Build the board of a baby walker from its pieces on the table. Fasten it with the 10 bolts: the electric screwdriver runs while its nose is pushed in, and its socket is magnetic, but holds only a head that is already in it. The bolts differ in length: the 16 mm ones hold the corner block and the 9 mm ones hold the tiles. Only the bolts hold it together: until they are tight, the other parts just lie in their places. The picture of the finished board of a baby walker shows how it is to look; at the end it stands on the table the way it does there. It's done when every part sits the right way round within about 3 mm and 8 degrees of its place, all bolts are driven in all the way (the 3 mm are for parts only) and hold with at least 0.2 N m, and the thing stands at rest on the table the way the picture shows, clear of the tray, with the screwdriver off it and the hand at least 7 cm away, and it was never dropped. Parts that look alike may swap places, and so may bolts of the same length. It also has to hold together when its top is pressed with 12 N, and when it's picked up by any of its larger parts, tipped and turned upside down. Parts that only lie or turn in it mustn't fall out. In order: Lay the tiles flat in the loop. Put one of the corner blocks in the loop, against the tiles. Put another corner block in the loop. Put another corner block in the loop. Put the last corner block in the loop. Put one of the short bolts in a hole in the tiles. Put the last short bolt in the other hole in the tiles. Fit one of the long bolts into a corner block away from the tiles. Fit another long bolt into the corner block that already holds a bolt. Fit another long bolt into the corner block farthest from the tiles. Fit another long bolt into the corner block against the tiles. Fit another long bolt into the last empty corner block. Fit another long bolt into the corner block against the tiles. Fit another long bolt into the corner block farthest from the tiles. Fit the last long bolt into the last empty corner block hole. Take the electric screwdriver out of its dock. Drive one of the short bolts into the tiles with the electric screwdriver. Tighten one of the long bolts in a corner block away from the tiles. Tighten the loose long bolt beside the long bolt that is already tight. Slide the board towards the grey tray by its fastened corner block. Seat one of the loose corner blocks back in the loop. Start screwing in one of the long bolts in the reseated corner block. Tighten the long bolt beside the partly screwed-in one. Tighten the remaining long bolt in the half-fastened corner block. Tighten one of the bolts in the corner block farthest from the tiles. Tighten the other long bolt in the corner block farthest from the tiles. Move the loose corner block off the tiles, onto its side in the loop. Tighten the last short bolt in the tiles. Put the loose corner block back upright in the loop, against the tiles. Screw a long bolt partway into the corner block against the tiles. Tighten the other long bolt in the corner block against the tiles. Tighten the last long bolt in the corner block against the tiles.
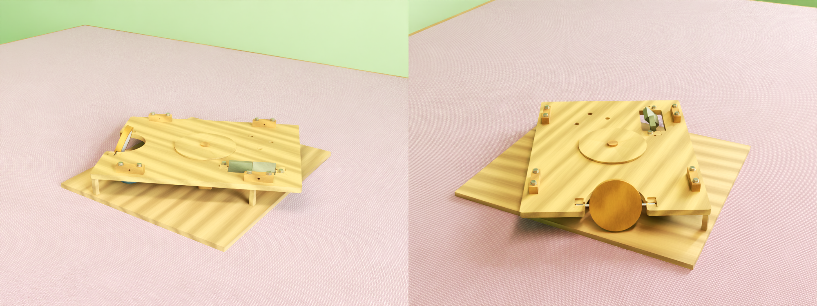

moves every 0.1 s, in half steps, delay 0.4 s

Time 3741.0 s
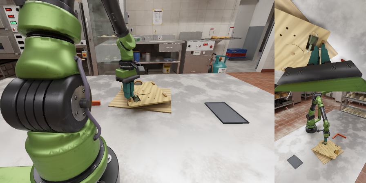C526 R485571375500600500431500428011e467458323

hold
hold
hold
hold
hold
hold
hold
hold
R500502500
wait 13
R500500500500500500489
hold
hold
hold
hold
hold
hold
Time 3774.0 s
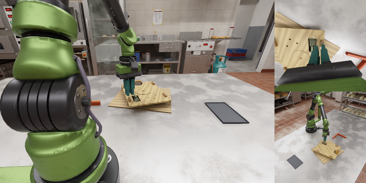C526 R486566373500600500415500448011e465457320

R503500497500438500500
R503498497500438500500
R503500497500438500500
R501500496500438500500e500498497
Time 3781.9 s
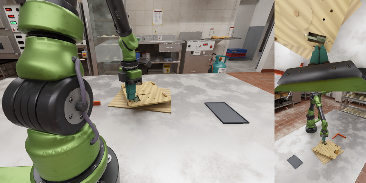C526 R487570370500600499563499422006e471457319

R501500496500574500500
R501500496500578500500
R501500496500578500500
R500500497500576500500
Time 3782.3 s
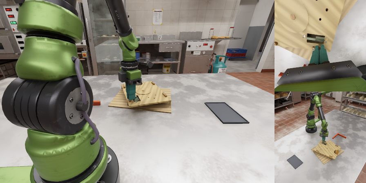C526 R487570370500600500550500413006e470456319

R498500496499576499500
R498498496499578499500
R498498496500578500500
R498498496500578500500
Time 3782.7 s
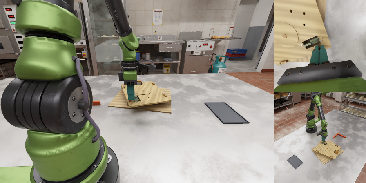C526 R488570369500600500497500400006e469456319

R497498497500578500500
R497500497500578500500
R497500497500576500500
R497500497500576500500
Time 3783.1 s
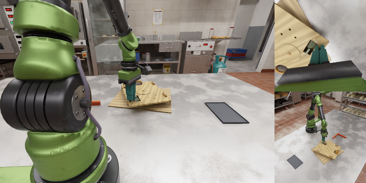C526 R487570368501600500443500418006e466456319

R494500497500578500500
R496500499500578500500e480502504
R496500499500578500500
R496500499500578500500
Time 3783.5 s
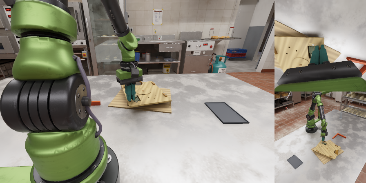C526 R487570368501600500408501461006e464456319

R496500502500578500500
R496500502499578501500
R496500502501576501500
R496500502501576501500
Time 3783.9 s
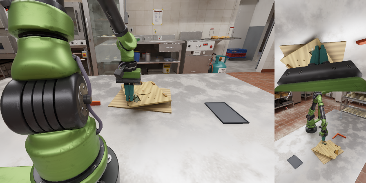C526 R486570368501600500402501518006e460457320

R497500503500578500500
R497500503499578501500
R499500504500578500500e474508511
R500500503500576500500
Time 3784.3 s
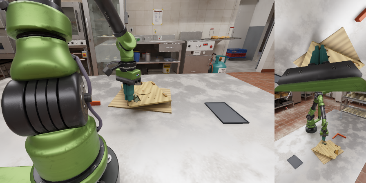C526 R485570368501600500427501568006e457457321

R502500504500570500500
R502500504500556500500
R500500503500536500505
R500500503501516499500
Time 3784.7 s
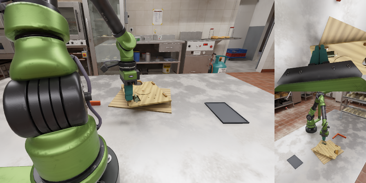C526 R485570369500600499469501595006e453459323

hold
hold
hold
hold
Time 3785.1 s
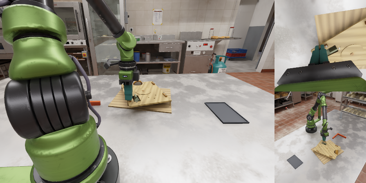C526 R485570369500600499517501599006e449460325

R501500499500492500500
R500500497500478500500
R497500497499458501500
R500500497499440501500
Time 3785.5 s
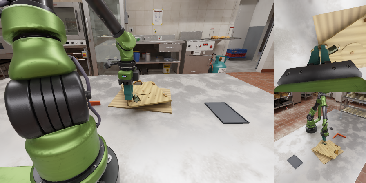C526 R485570370501600500519500598011e449460325

R500498497500428500500
R501500496500422500500
R501500496500422500500
R503500497500422500500
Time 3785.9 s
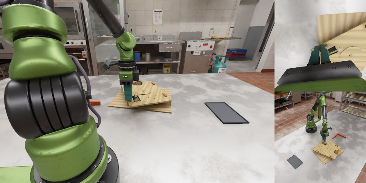C526 R485570369500600499503501600011e450460324

R501500499500422500500
R503500497500422500500
R503500497500424500500
R503498500499424501500
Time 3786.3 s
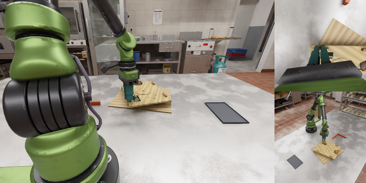C526 R485570368500600499450501587011e455458322

R503498500499422501500
R504500501500422500500
R506502500500422500500
R506500500500422500500
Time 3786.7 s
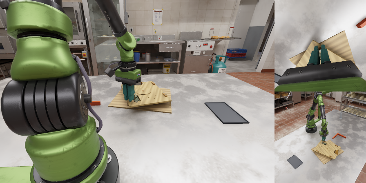C526 R486570368501600500411501546011e459457321

R504500501500424500500
R504500501500424500500
R501500501500422500500
R501498501500422500500e504500498
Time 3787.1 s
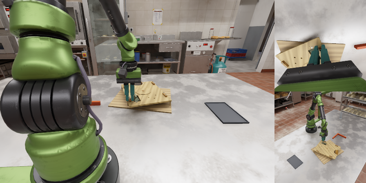C526 R486570368500600499401500490011e463457320

R502500504500422500500
R502500504500422500500
R502500504500422500500
R502500504500424500500
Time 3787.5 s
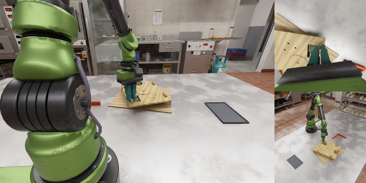C526 R487570368501600500422500437011e466456319

R502500504500424500500
R500500506500422500500
R500500506500422500500
R500500503500422500500
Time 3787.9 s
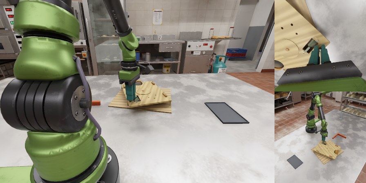C526 R488570369501600500469500405011e467456319

R500500503500430500500
R500500503500444500500
R499502501500464500500
R500500500500484500500
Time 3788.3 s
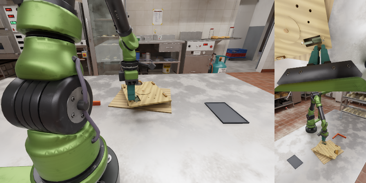C526 R488570370500600500525500403011e470457319

R500500500
hold
hold
hold
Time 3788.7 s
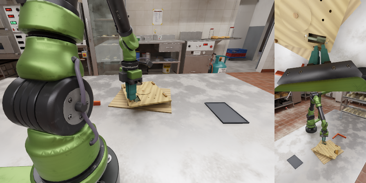C526 R488570370500600500562500421011e472457319

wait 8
R500500500500500500497
R500500500500500500508
hold
hold
hold
hold
hold
R500500500500500500497
hold
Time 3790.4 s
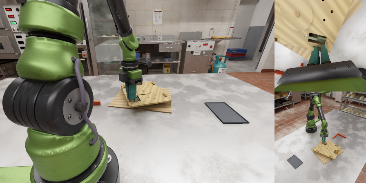C526 R488570370500600500563500422011e472457319

hold
R500500500500500500508
hold
R499500501500500500497
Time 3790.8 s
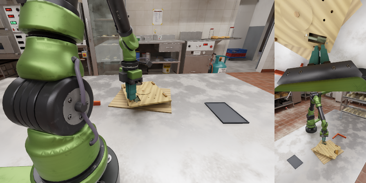C526 R488570370500600500563500422009e472457319

hold
hold
R500500500500514500500
R499500499500532500500
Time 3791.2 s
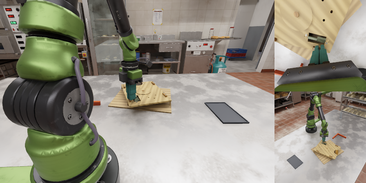C526 R488570370500600500563500422006e472457319

R499500499501552501500
R498500496501568501500
R498500496500576500500
R498500496500578500500
